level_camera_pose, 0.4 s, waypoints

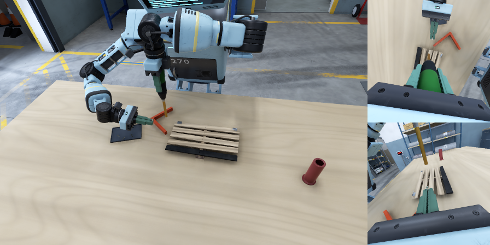R -197 665 683, 97 21 -14, -15 1 -99, 2. L -119 460 664, 0 100 0, 24 0 97, 37. Base. Camera 767, -5 70 71, 100 7 0
R451666421597521486485501401002 L470615416500600500524500597037 B500500500

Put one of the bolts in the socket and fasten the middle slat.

R459665418596515478477500403000 L462617418500600499524501597000
